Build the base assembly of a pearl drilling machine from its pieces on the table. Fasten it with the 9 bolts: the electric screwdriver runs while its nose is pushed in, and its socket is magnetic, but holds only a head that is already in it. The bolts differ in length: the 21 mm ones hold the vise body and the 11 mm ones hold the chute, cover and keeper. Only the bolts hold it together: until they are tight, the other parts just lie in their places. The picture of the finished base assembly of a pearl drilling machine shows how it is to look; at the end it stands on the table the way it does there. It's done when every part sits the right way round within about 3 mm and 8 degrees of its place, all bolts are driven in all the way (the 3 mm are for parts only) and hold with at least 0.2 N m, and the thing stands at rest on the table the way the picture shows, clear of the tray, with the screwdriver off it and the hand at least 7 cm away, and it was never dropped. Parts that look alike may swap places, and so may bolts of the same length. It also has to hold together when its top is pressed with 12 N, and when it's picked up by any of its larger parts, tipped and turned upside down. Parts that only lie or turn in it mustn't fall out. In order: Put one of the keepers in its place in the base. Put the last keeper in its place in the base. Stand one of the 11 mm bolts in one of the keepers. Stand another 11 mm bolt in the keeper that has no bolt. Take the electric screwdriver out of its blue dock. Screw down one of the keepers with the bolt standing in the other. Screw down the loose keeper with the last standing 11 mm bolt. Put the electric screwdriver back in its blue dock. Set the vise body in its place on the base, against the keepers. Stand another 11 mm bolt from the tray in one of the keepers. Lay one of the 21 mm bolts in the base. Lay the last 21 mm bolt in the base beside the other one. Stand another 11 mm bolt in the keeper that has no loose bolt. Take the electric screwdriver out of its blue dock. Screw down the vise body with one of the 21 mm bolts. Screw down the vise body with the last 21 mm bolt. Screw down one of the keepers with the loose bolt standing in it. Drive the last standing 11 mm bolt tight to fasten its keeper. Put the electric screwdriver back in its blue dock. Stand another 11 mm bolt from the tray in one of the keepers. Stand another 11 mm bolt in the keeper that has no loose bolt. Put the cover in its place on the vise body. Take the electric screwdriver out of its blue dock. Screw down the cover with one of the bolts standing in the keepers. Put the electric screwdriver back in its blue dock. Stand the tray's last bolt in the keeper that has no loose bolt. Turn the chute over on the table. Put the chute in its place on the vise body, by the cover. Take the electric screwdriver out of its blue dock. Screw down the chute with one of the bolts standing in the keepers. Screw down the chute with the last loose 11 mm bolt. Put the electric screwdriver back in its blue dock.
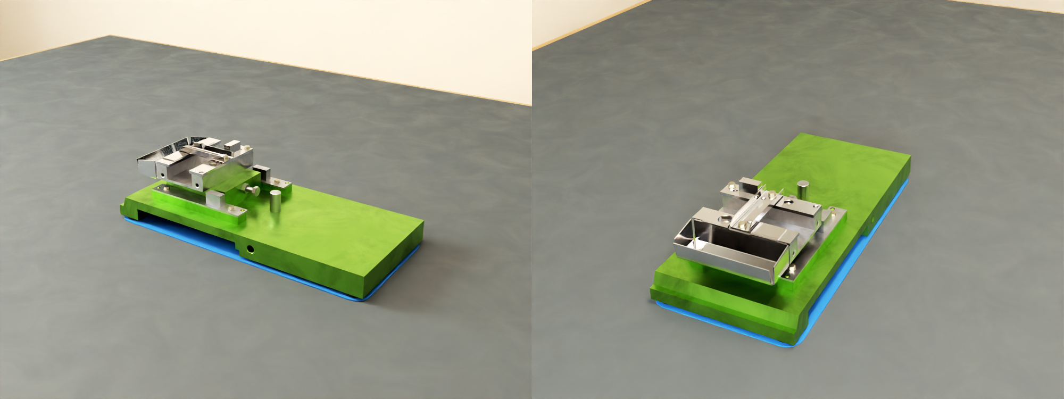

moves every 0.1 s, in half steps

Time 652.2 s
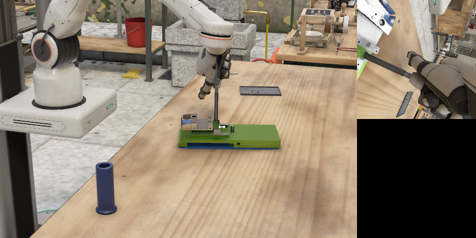C519 R547625683568551553430525567000t593635613i531549592m508550579r483549574l460556585e450528674

R493498497
hold
hold
hold
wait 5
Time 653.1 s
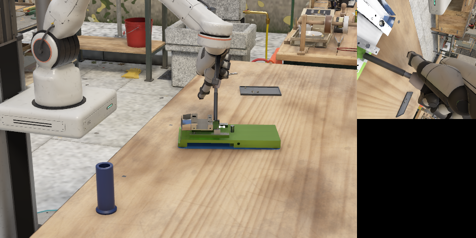C519 R547624683568550553430525567000t593635613i531549592m508550579r483549574l460556585e450528674

R496496494504500502500
R497490481513500501500
R498484473524498499500
R500482470529498499500
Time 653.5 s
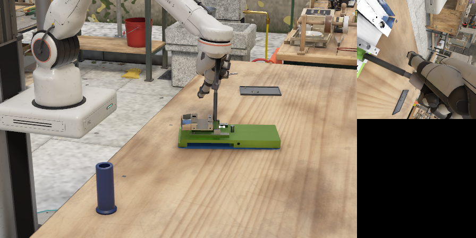C519 R546622680568545558430518569000t593635613i531549592m508550579r483549574l460556585e452530670

R500484470529500499500
R499486471527500498500
R498486469527498498500
R500488470529498499500
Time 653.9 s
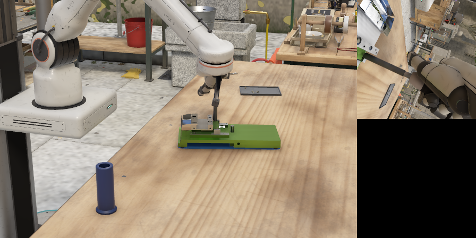C519 R546619674568532566430504571000t593635613i531549592m508550579r483549574l460556585e457537662

R500492474524500499500
R500496489513500499500
R499496502
hold
